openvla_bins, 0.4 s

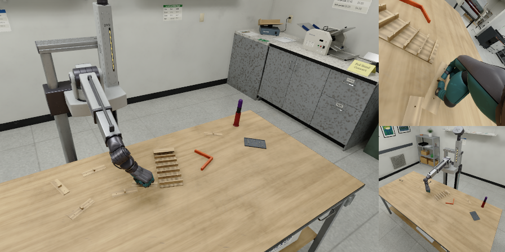R -231 306 1325, -11 82 56, 99 9 7, 0, tips 18 37 104, 19 56 104, 6 33 76, -8 29 69, -17 31 61. Base. Camera 1815, 6 -83 -55

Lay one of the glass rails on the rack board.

192 113 158 128 110 115 0 128 128 128 128 128 128 128 128 128 128 128 128 128 128 128 128 128 128
